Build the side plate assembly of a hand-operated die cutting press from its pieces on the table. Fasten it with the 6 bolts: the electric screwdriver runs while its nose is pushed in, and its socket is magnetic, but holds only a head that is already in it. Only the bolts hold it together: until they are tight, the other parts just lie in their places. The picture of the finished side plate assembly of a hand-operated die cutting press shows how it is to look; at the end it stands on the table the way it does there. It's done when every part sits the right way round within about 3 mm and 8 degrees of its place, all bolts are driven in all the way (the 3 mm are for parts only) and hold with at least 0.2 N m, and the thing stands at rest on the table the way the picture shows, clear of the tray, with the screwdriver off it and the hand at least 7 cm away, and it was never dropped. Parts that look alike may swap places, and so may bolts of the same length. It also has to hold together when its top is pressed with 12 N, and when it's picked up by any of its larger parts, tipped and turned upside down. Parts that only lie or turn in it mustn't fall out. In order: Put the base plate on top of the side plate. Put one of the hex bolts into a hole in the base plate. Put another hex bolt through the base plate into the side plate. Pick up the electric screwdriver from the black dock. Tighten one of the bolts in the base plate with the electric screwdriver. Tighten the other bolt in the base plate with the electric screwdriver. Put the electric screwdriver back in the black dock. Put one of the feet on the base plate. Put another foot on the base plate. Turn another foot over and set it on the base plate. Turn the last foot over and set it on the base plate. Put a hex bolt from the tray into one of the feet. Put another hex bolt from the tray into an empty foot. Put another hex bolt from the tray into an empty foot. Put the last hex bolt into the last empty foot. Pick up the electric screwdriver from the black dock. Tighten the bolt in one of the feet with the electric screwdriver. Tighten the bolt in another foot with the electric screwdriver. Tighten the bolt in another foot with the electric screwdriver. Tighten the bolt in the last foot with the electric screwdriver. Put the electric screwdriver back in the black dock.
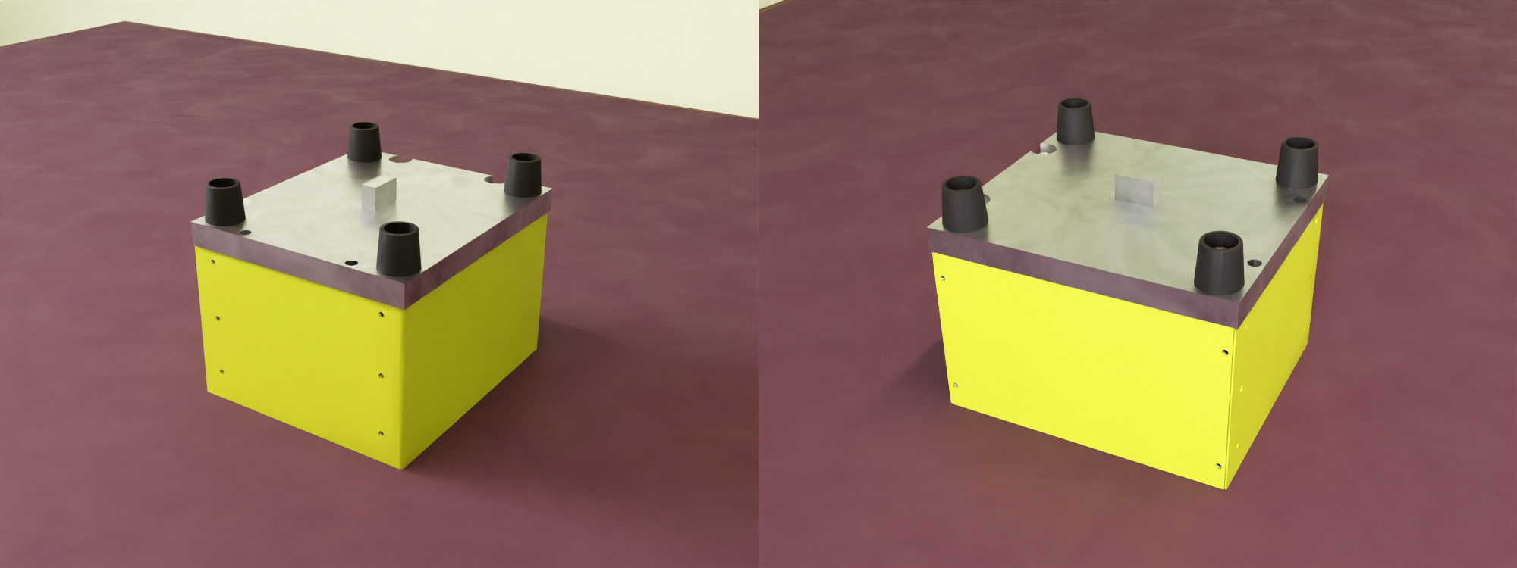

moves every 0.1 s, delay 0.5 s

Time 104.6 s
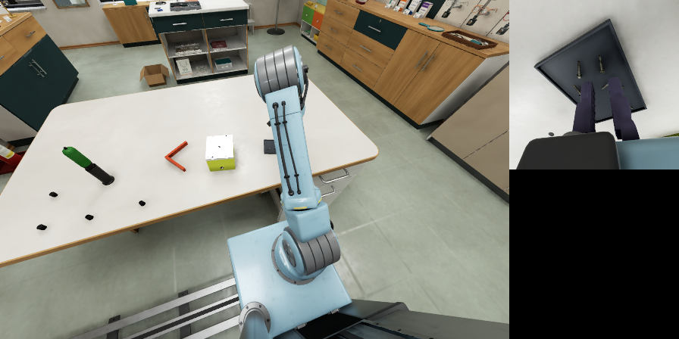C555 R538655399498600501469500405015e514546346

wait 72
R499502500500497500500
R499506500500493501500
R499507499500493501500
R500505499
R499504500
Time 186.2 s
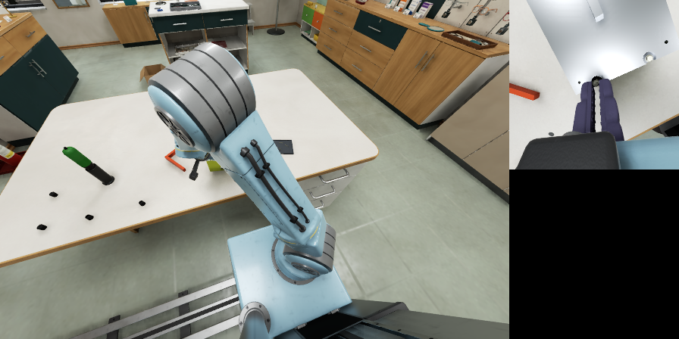C555 R455636363505588547599502486006e485529297

hold
hold
hold
hold
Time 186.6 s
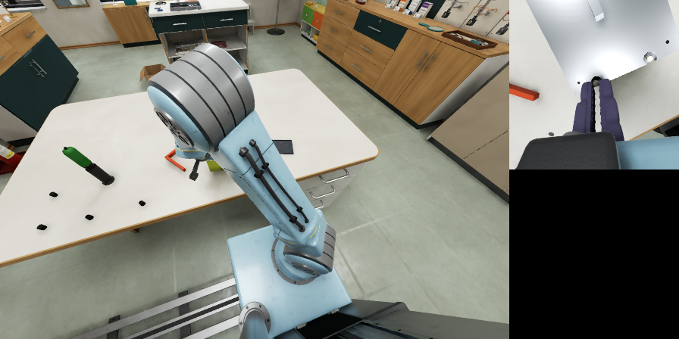C555 R455637363505588547599502486006e484530298

hold
hold
hold
hold
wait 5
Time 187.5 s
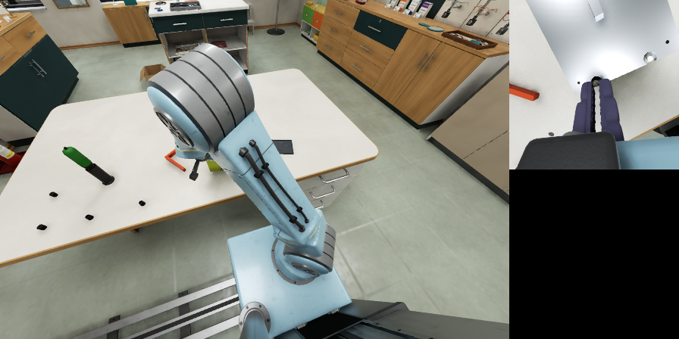C555 R455637363505588547599502486006e484530298

hold
R500500500500500500508
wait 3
R500500500500500500515
R500500500500500500506
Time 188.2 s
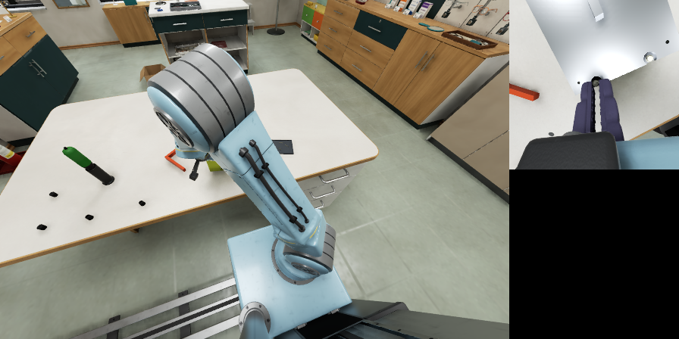C555 R455637363505588547599502486006e484530298

hold
hold
hold
hold
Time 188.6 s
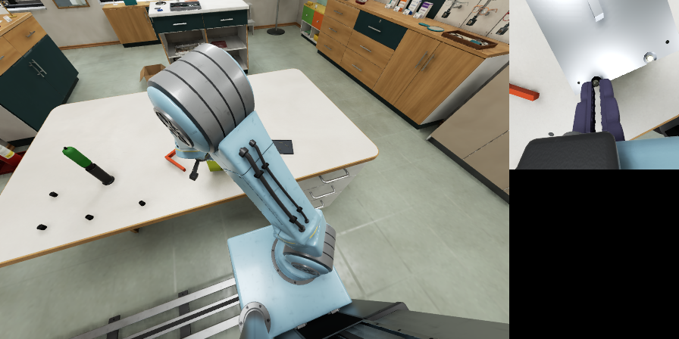C555 R455637363505588547599502486006e484530298

hold
hold
hold
hold
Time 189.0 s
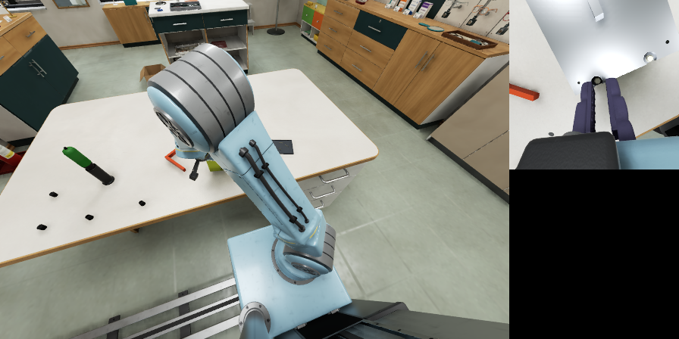C555 R455637363505588547599502486013e484530298

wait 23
R500499500
R501498501
R501498502
R500500503
R500500504
R501500505
R501500505
R499500504
R498500502
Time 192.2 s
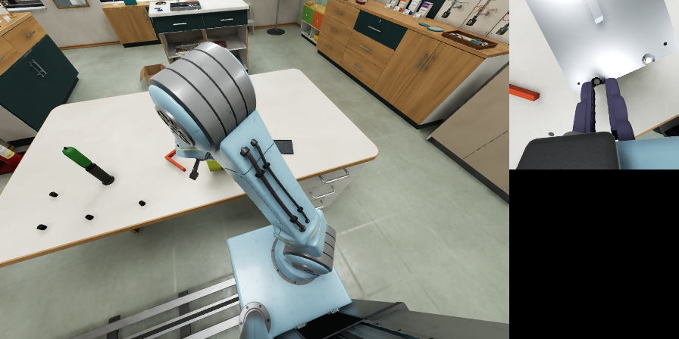C555 R455636364505588547599502486012e485529298

R497500501
R497500501
R498500502
R499500501
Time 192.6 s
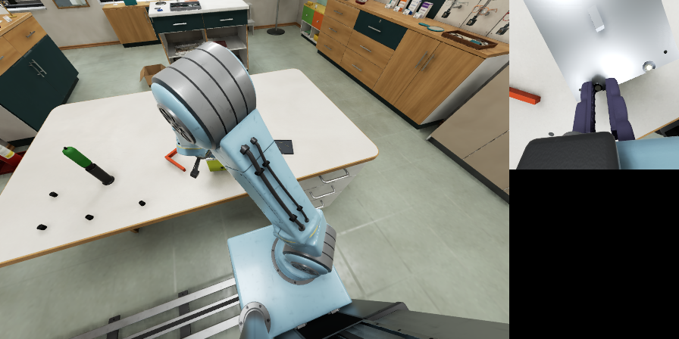C555 R455636366505588547599502486012e485530299

R499500500
hold
hold
R501500500
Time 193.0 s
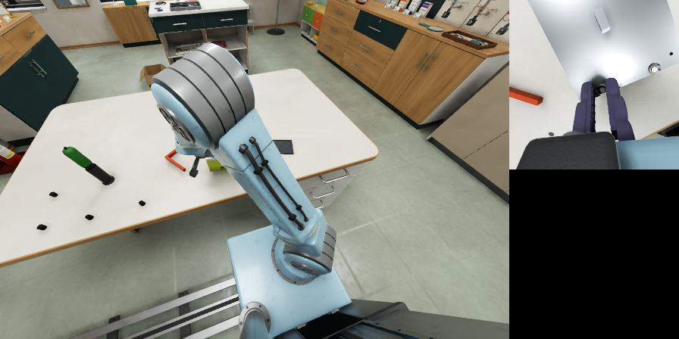C555 R454636366505588547599502486012e484530300

R502499500
hold
hold
hold
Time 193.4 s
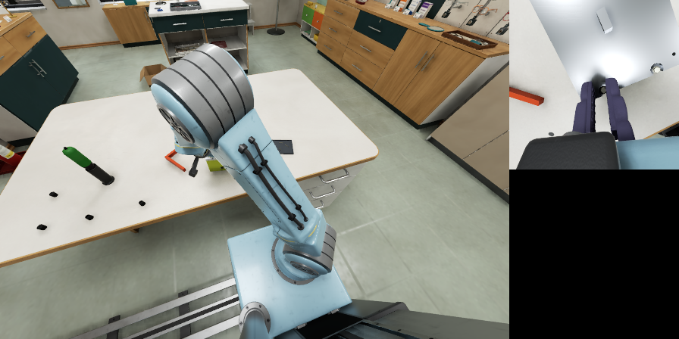C555 R453636367505588547599502486013e484530300

hold
hold
hold
hold
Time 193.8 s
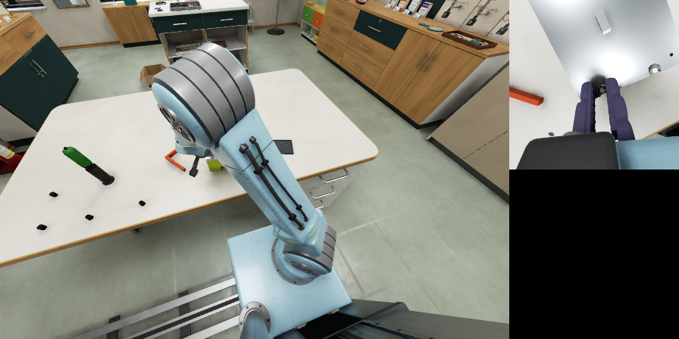C555 R454636367505588547599502486012e485530300

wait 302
R500496500
R501490500499501500500
R502482501496503501500
R501475501492506502534
R500470501489509502500
R499470501487510502500
R498470503487510503500
R498470505487510504500
R498481506489508504500
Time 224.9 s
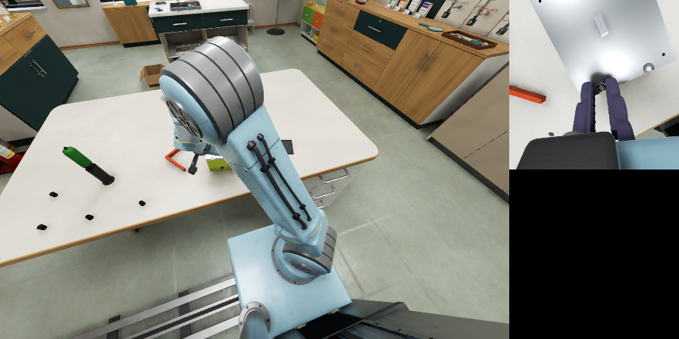C555 R454632367506589545599502484012e489528300

R498496508492505503500
R499504506496503501500
hold
hold
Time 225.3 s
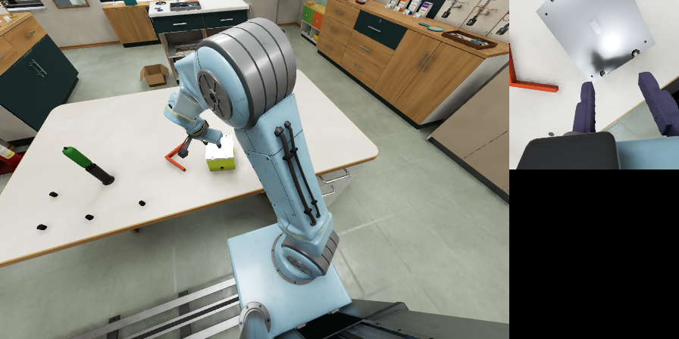C555 R454618368507596528595501469046e498525304

hold
hold
hold
hold
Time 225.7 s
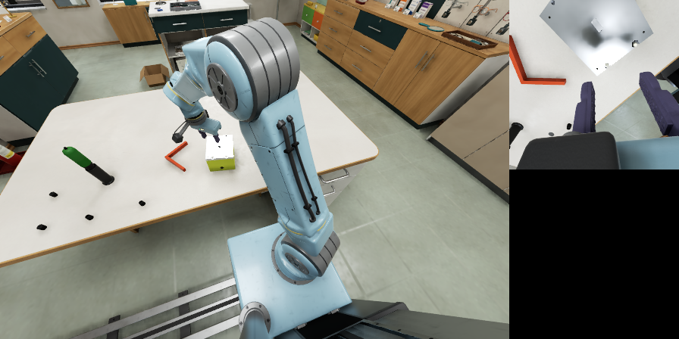C555 R453614370505599515592501461046e499526308

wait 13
B500503500
B499509500
R499500500 B499517500
B500525500
B500533499
B500540499
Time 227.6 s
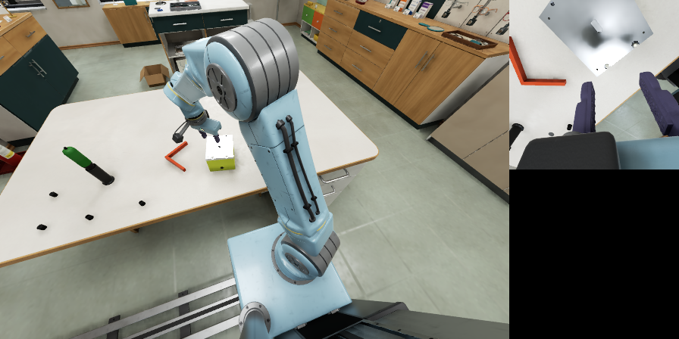C555 R453614370505599515592501461046e499526308

B500547500
B499552500
B499556499
B500560499
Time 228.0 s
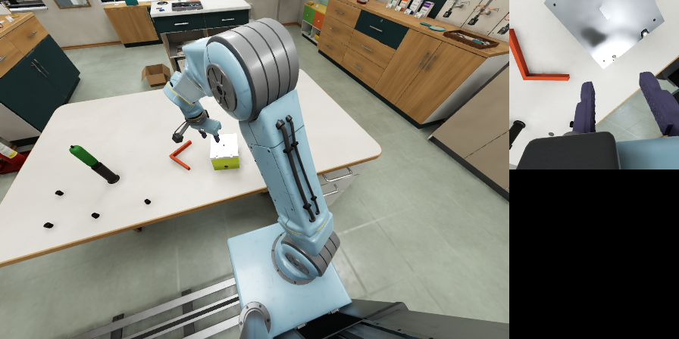C555 R453614370505599515592501461046e498526308

B500564499
B499566499
B499567499
B499566500
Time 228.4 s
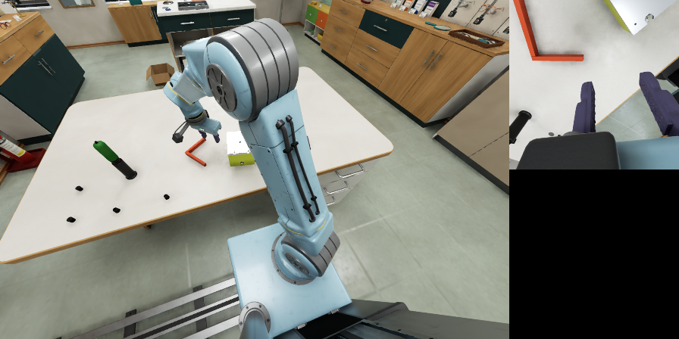C555 R453614370505599515592501461046e498526308

B499567499
B500564499
B499563499
B499560500
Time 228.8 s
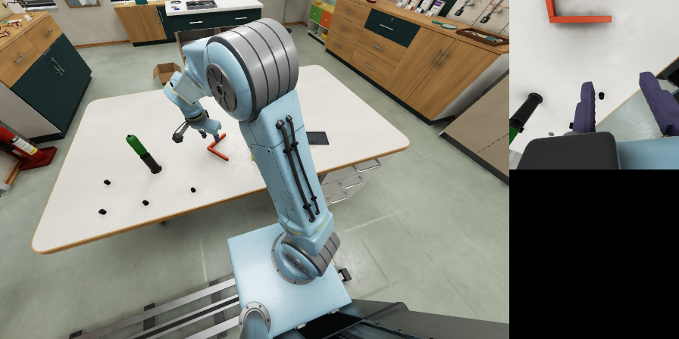C555 R453614370505599515592501461046e498526308

B499553500
B499547499
B500542499
B500536500
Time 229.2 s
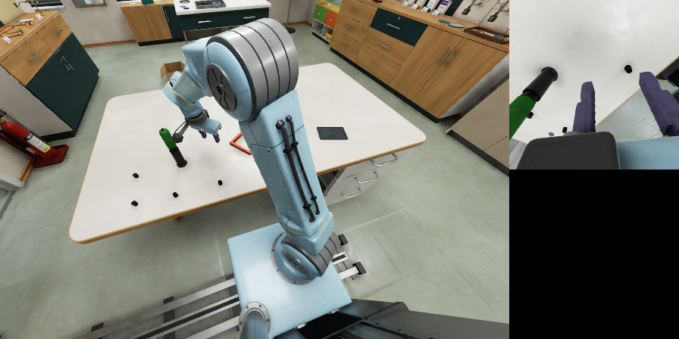C555 R453614370505599515592501461046e498526308

B499529500
B499521500
B500513500
hold
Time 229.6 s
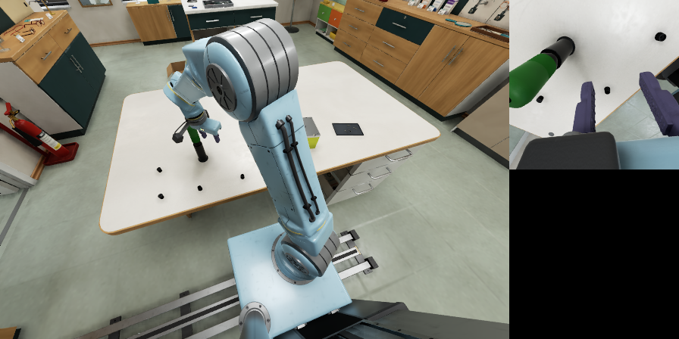C554 R453614370505599515592501461046e499526309

hold
hold
hold
hold
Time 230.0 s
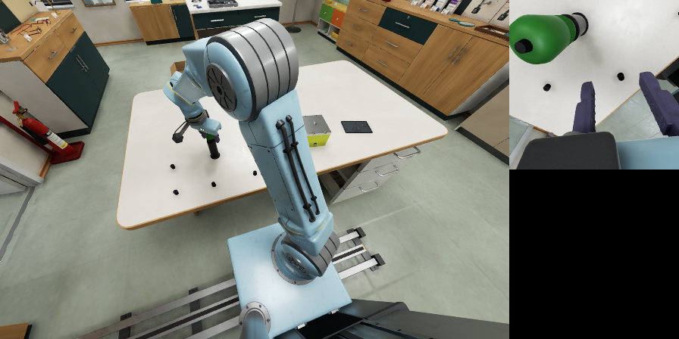C554 R453614370505599515592501461046e499526309

hold
hold
hold
hold
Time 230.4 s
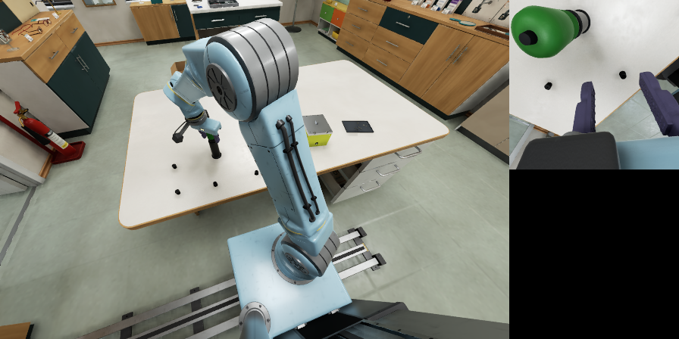C555 R453614370505599515592501461046e499526308

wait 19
R500499500
R500490501498501501500
R500479502496503502500
R498470506493506503500
R496466511490509505500
R494473522489510506500
R492484531489509506500
R491498534489508506500
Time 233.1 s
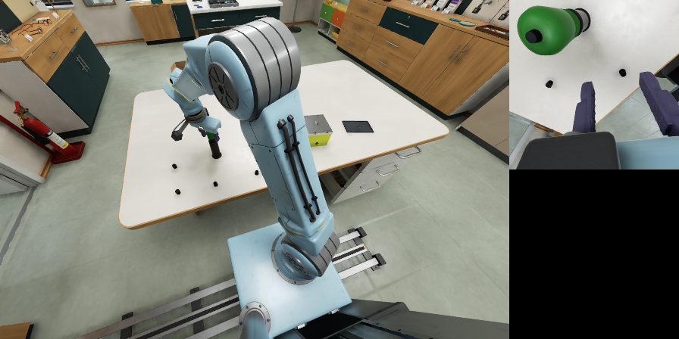C555 R453611371505599513591501460046e499526308

R492508532490508506500
R495515523493506505500
R497518513497503503500
R499512505
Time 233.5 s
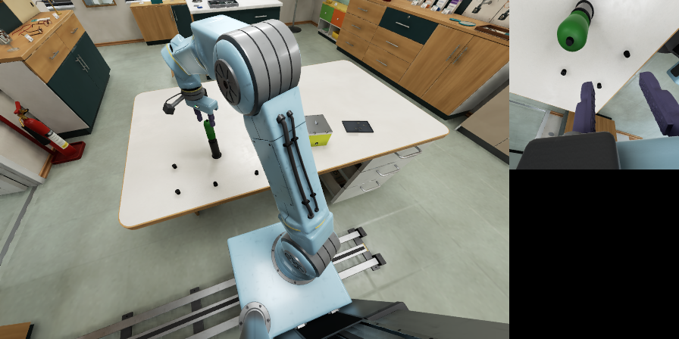C555 R451598378498600499585501448047e500528313

R500505501500501500500
hold
hold
hold
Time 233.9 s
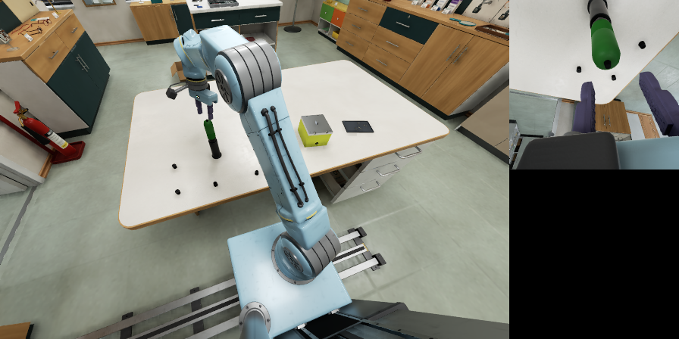C555 R449602389490599487580500440046e497537327

hold
hold
hold
hold
hold
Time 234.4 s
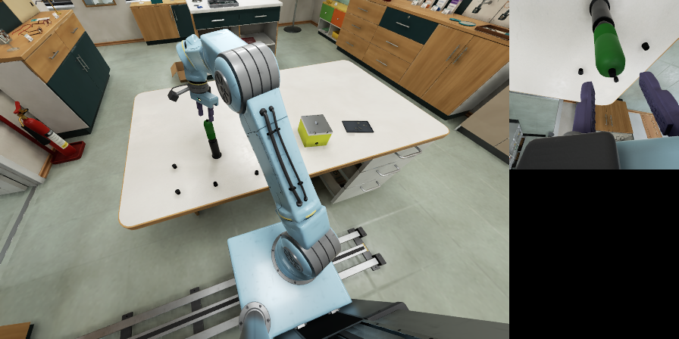C555 R448604390489599487579500439046e496538329

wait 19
R500504500
R500511500
R500519501
R499524501500500501500
R499526500
R500523500
R501518500
R501511500
R500506500
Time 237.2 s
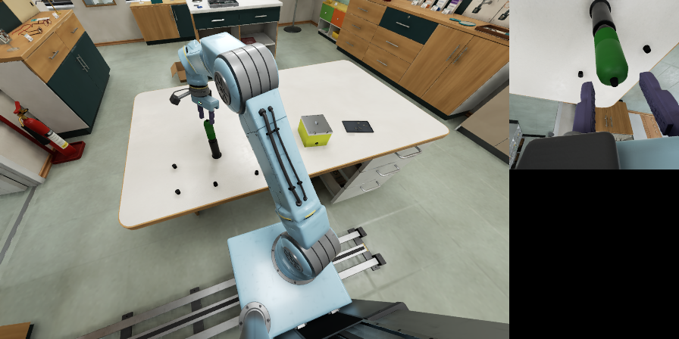C555 R448609390489599487579500439046e496539330

R500503500
R501502500
R503501499
R503500498
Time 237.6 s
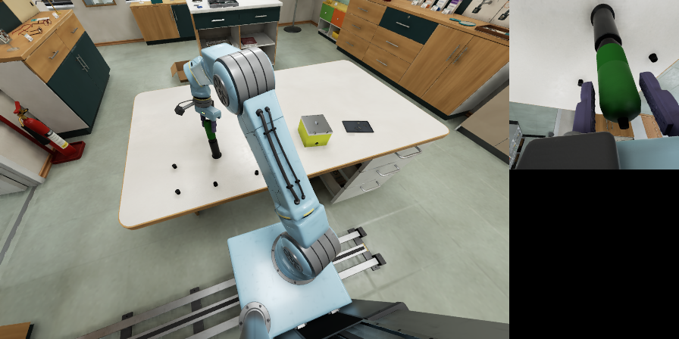C555 R448619390489598487579501439046e495541332

hold
hold
R500500500500500500460
R500500500500500500460
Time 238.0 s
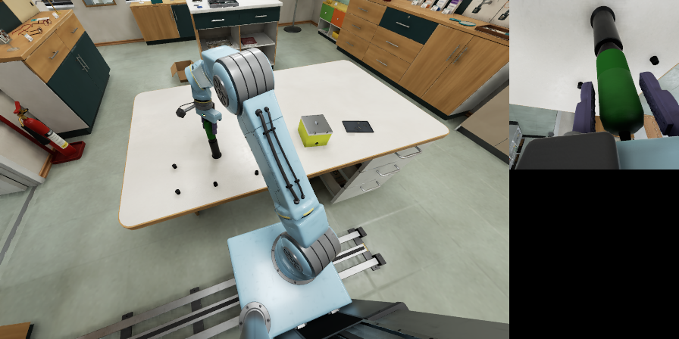C555 R449621390489598487579501439046e494542332

R500500500500500500460
R499500500500500500490
R499500500500500500490
R500500500500500500490
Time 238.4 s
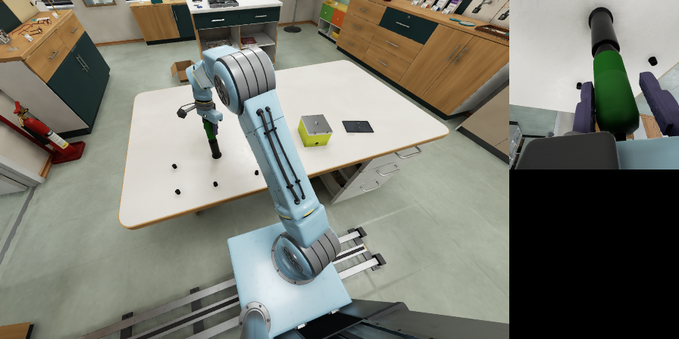C555 R449621390489598487579501439046e495541332

hold
hold
hold
hold
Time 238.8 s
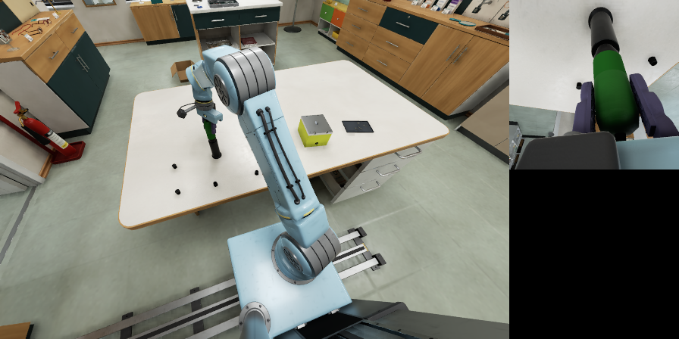C555 R449621390489598487579501439037e495541332

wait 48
R500496500
R499487500
R500475500
R501462500
R500452500
R500447499
R506450500
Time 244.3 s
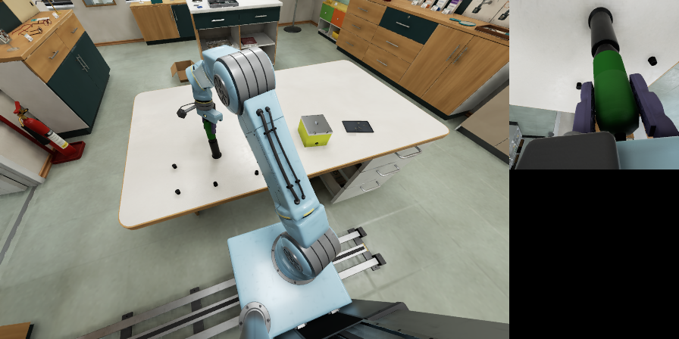C555 R449621390489598487579501439036e495541332

R520460502
R534471504
R545483506
R551491508
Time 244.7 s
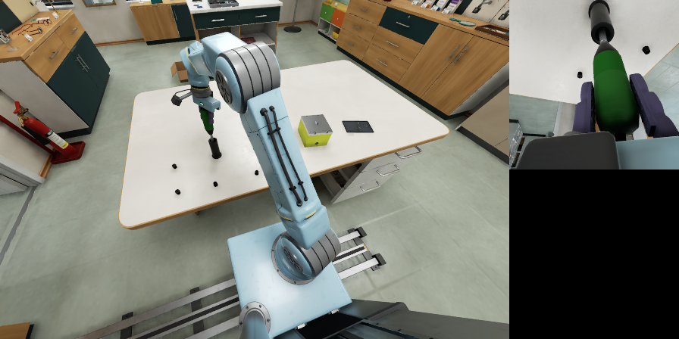C555 R449605390489598487579501439036e497538329

R555496508
R554500508
R554502509
R553502510
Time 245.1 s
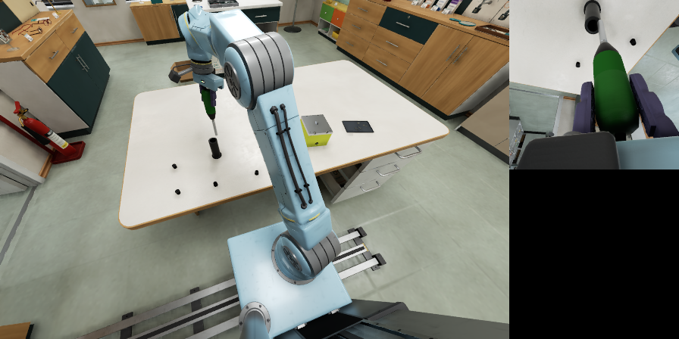C555 R458588390489598487579501439036e502533326

R553503509
R553503508
R554502507
R553501506
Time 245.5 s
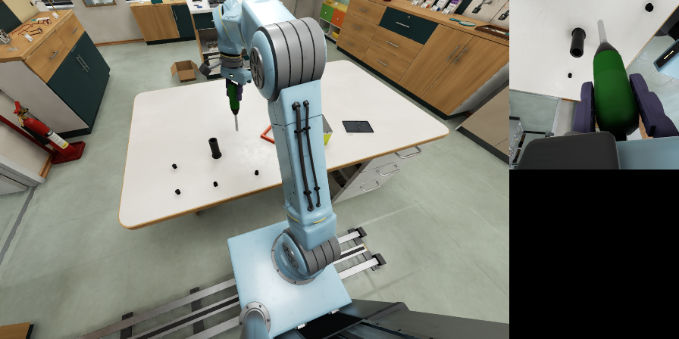C555 R481586394488598487579501439036e513529324

R553501505
R554501506
R556501508
R555502509
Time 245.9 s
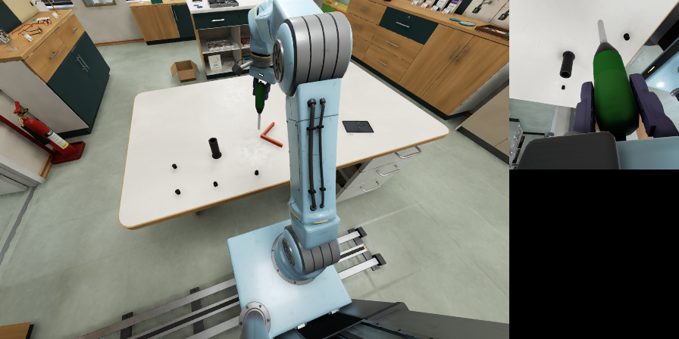C555 R504587398489598487579501439036e522527325

R553503509
R552503508
R550503507
R544504506
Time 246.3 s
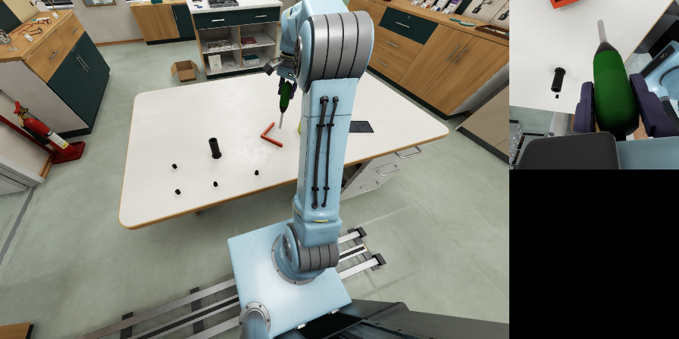C555 R528588400489598487579501439036e530528327

R536509505
R525513503
R514513502
R505510501
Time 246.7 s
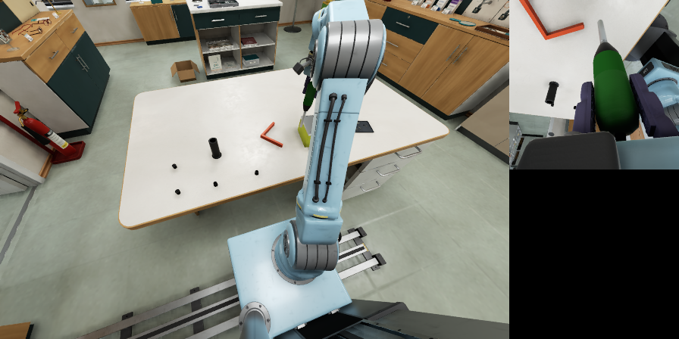C555 R552590404489598487579501439036e539531332

R501505500
hold
hold
hold
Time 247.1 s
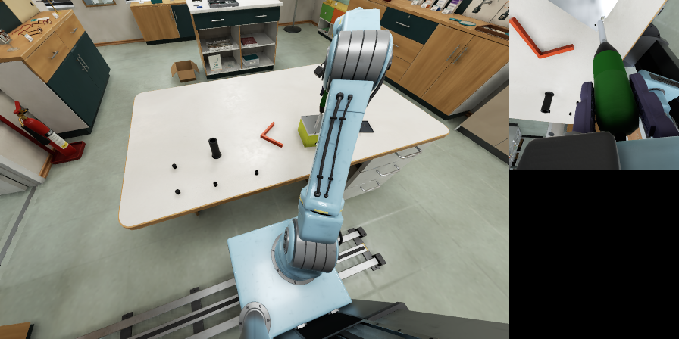C555 R568594406489599487579501439036e546535337

hold
hold
hold
hold
